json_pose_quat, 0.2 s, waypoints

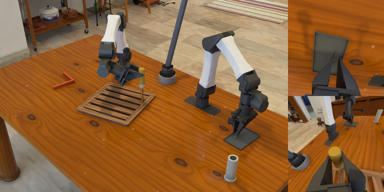R 271 77 187, -52 75 -40, 82 57 0, 31. L 163 570 31, 0 0 -100, -3 -100 0, 16. Camera 1321 1198 1026, -58 -61 -54, -72 69 -2
{"right": {"position": [0.271, 0.077, 0.187], "rotation": [0.484, -0.388, -0.742, -0.254], "gripper": 0.031}, "left": {"position": [0.163, 0.570, 0.031], "rotation": [0.000, -1.000, 0.014, -0.002], "gripper": 0.016}}

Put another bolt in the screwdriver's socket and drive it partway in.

{"right": {"position": [0.271, 0.076, 0.187], "rotation": [0.483, -0.388, -0.742, -0.256], "gripper": 0.021}, "left": {"position": [0.163, 0.570, 0.030], "rotation": [0.000, -1.000, 0.013, -0.002], "gripper": 0.011}}
